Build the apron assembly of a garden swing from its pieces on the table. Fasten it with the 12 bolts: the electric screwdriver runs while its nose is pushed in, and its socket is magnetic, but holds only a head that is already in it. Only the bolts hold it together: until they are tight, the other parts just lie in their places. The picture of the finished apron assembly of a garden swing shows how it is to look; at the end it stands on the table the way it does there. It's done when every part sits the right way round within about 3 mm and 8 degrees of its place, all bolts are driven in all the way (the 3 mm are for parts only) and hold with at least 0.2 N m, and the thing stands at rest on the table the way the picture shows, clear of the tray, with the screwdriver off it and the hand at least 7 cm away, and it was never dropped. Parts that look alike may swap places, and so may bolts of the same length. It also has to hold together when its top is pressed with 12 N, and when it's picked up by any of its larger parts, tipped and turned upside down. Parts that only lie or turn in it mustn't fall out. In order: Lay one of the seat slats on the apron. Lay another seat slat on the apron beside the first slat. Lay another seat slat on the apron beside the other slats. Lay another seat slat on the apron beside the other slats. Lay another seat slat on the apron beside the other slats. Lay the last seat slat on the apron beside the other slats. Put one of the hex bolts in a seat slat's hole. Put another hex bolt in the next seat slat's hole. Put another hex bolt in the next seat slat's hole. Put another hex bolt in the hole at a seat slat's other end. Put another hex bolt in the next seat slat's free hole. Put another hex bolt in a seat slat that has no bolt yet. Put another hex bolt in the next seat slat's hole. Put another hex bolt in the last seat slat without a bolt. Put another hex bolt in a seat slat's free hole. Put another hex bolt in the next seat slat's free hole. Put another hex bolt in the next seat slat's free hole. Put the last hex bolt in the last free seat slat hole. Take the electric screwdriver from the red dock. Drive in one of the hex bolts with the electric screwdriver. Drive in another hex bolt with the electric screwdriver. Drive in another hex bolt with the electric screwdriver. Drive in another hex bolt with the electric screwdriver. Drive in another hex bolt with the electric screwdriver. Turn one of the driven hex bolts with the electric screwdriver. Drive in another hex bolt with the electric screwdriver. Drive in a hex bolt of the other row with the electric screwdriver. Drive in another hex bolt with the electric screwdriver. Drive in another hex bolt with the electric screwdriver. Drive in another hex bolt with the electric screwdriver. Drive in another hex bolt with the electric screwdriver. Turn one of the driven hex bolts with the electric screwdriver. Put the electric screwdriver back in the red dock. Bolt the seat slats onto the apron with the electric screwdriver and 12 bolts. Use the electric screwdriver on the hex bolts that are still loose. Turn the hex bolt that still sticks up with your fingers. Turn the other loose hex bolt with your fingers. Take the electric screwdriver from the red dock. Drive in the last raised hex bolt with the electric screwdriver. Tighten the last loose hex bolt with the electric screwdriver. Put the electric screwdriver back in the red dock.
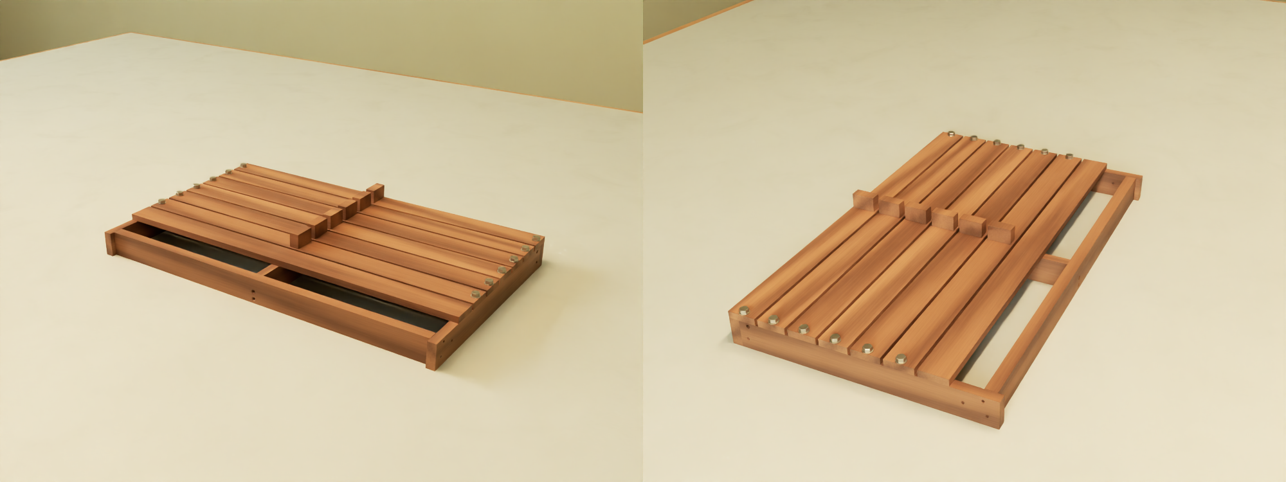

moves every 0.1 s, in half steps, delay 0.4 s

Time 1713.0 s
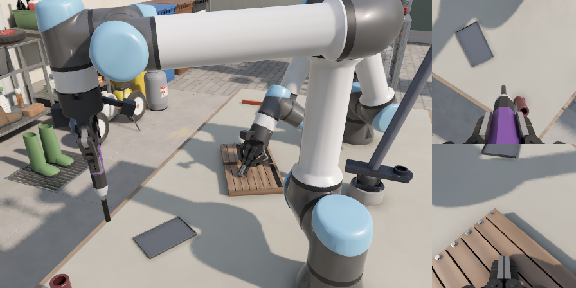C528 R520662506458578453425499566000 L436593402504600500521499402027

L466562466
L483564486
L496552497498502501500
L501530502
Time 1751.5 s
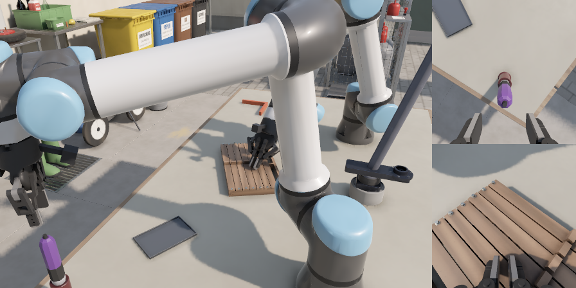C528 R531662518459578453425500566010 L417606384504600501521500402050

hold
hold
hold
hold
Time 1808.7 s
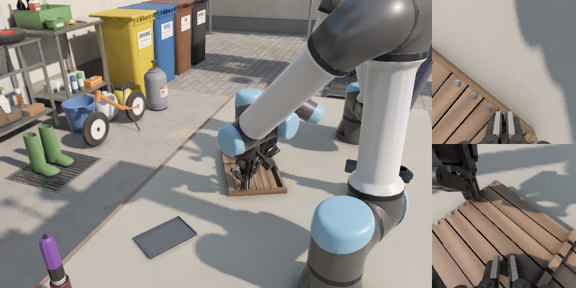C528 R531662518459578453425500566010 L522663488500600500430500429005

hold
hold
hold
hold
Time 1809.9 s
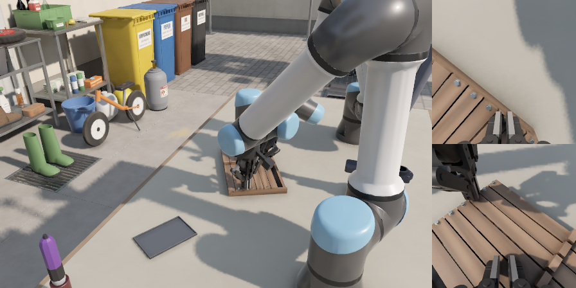C528 R531662518459578453425500566010 L522663488500600500430500429004

hold
hold
hold
hold
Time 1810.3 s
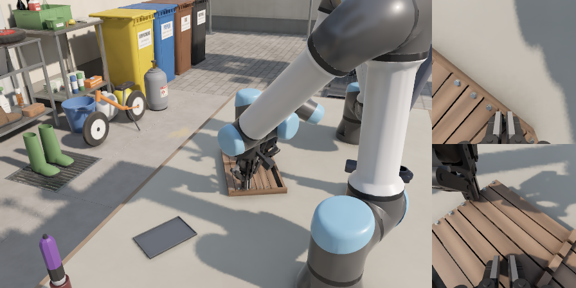C528 R531662518459578453425500566010 L522663488500600500430500429004

hold
hold
hold
hold
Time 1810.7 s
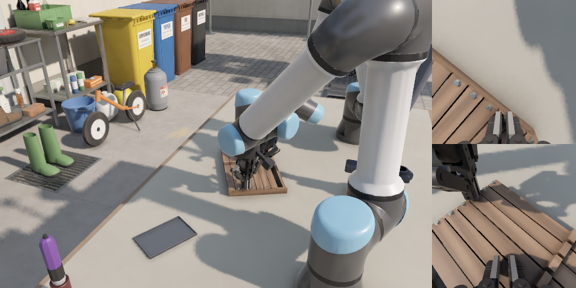C528 R531662518459578453425500566010 L522663488500600500430500429004

hold
hold
hold
hold
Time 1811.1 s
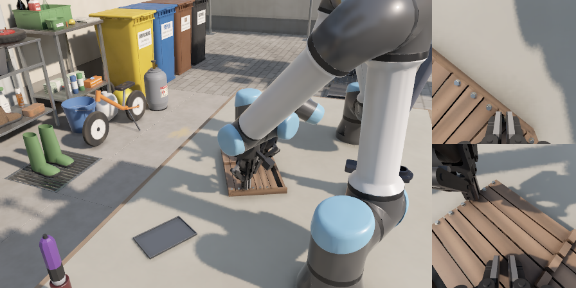C528 R531662518459578453425500566010 L522663488500600500430500429004

hold
hold
hold
hold
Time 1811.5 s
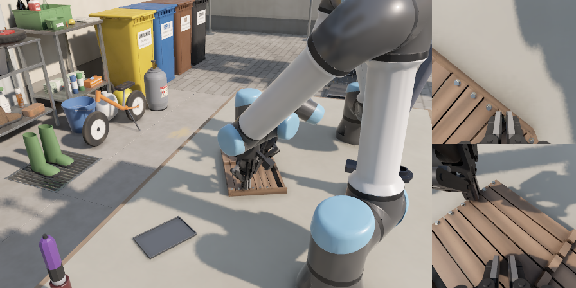C528 R531662518459578453425500566010 L522663488500600500430500429004

hold
hold
hold
hold
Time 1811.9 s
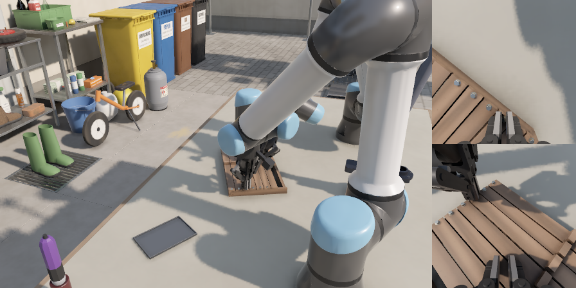C528 R531662518459578453425500566010 L522663488500600500430500429004

hold
hold
hold
hold
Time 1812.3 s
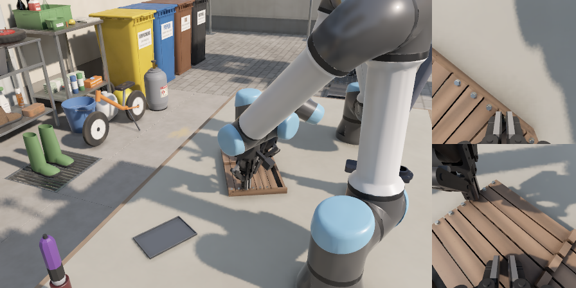C528 R531662518459578453425500566010 L522663488500600500430500429004

hold
hold
hold
hold
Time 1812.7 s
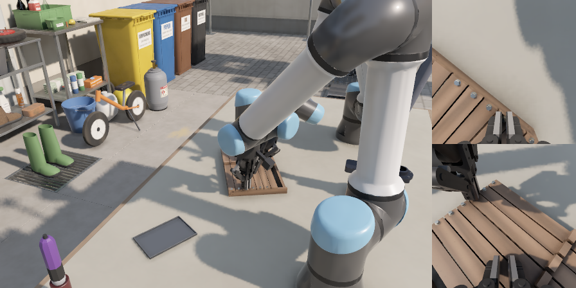C528 R531662518459578453425500566010 L522663488500600500430500429004

hold
hold
hold
hold
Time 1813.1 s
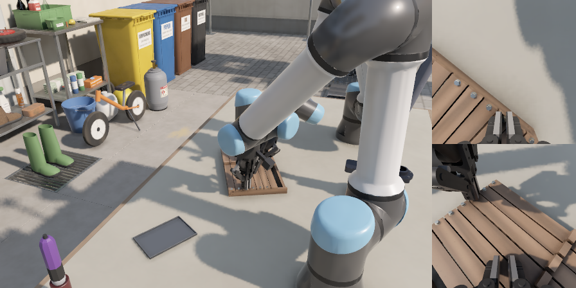C528 R531662518459578453425500566010 L522663488500600500430500429004

hold
hold
hold
hold
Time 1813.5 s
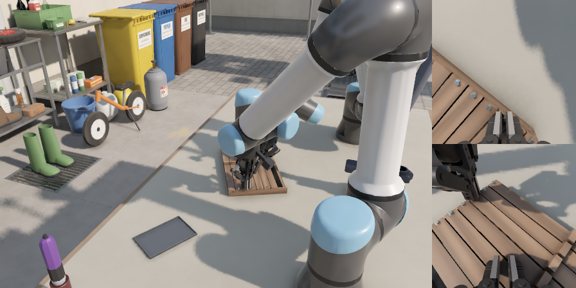C528 R531662518459578453425500566010 L522663488500600500430500429004

hold
hold
hold
hold
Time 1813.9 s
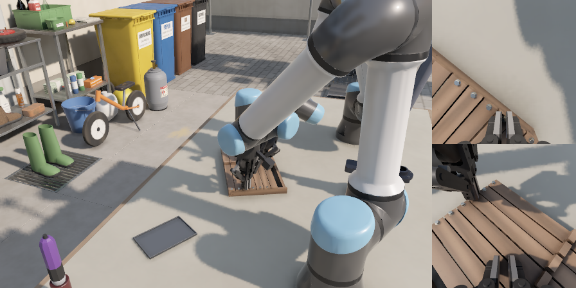C528 R531662518459578453425500566010 L522663488500600500430500429004

hold
hold
hold
hold
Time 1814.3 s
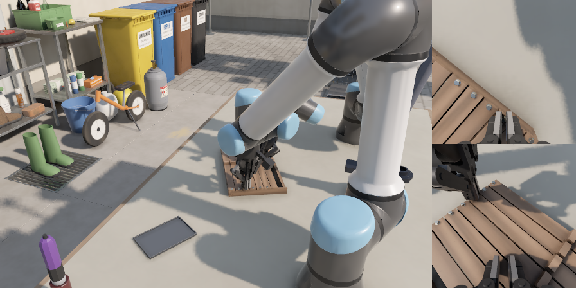C528 R531662518459578453425500566010 L522663488500600500430500429004

hold
hold
hold
hold
